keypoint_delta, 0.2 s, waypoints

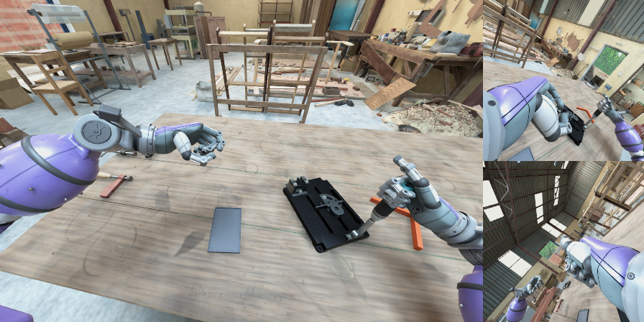R 287 268 210, -99 -14 0, 2 -14 99, 0, tips 54 100 78, 22 36 60, 5 33 57, -11 29 52. L -49 232 274, 82 42 -40, -46 4 -89, 5, tips 18 -33 106, 18 -62 108, 6 -43 74, -10 -40 66. Base. Head 10 42. Camera 519, 0 67 74, 100 0 0

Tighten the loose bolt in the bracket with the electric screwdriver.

R500503501500501500500501500t500500500i500501500m500503499r500502498 L500501500502498503498498495t500500500i500501500m500499500r500500499 B500500500
